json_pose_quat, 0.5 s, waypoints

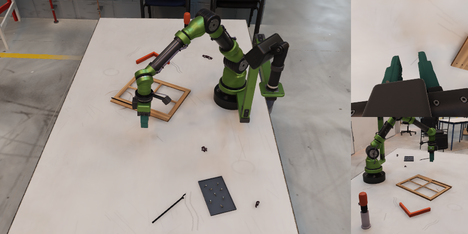R 383 284 110, 6 1 -100, 4 -100 0, 30. Camera 219 1229 1043, 3 -72 -69, -100 -4 -1
{"arm": {"position": [0.383, 0.284, 0.110], "rotation": [0.002, -0.999, -0.020, -0.029], "gripper": 0.030}}

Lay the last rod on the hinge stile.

{"arm": {"position": [0.307, 0.451, 0.098], "rotation": [0.016, -0.967, -0.247, -0.053]}}
